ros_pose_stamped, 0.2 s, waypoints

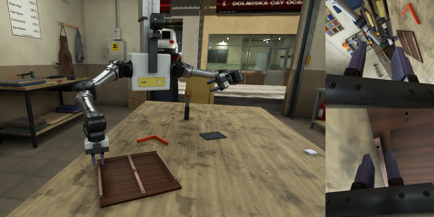R 639 -426 802, 0 0 -100, 2 100 0, 23. L 421 288 1081, -27 -89 -37, 61 14 -78, 44. Base. Camera 1423 -438 1235, -90 36 -25, 36 93 2
right_pose: {position: {x: 0.6392, y: -0.4259, z: 0.8021}, orientation: {x: 0.008, y: 1.000, z: -0.001, w: 0.001}}
right_gripper: {position: 0.0227}
left_pose: {position: {x: 0.4214, y: 0.2884, z: 1.0809}, orientation: {x: 0.346, y: 0.752, z: -0.555, w: 0.078}}
left_gripper: {position: 0.0445}
base: {forward: 0.0000, left: 0.0000, turn_left: 0.000}

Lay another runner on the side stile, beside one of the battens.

right_pose: {position: {x: 0.6135, y: -0.4254, z: 0.8117}, orientation: {x: 0.008, y: 1.000, z: 0.001, w: 0.000}}
left_pose: {position: {x: 0.4210, y: 0.2884, z: 1.0805}, orientation: {x: 0.346, y: 0.752, z: -0.555, w: 0.078}}
